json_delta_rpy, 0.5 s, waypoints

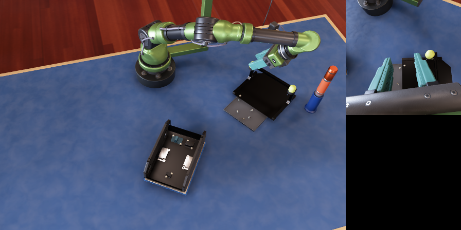R 222 328 208, -48 -41 -78, -64 77 0, 42. Camera 962 -178 1086, -55 15 -82, 26 97 0

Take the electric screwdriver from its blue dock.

{"arm": {"position": {"x": 37.5, "y": 71.7, "z": 69.9}, "rotation": {"roll": 18.1, "pitch": -20.1, "yaw": 5.1}, "grip": 0.49}}
